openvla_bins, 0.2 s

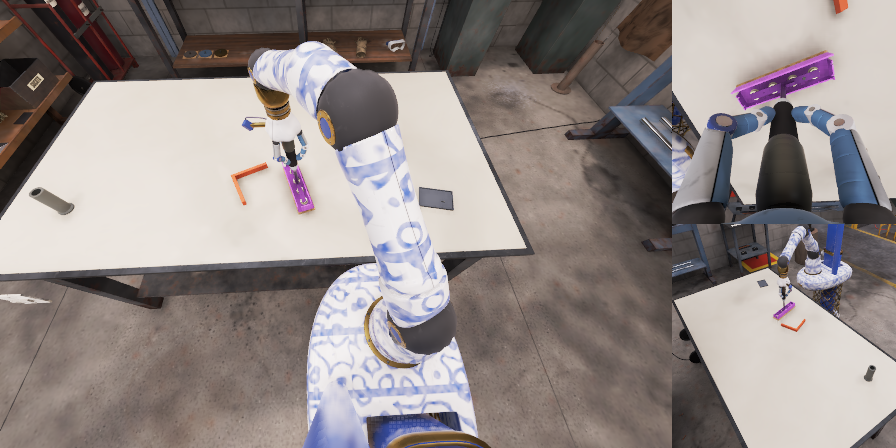R -133 -201 729, 4 46 88, 50 -78 39, 23, tips 0 -20 146, 16 9 146, -17 9 147. Base. Camera 699, 0 -48 -88

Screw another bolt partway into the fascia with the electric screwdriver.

128 128 128 128 128 128 15 128 127 128 128 128 128 128 128 128 128 128 128
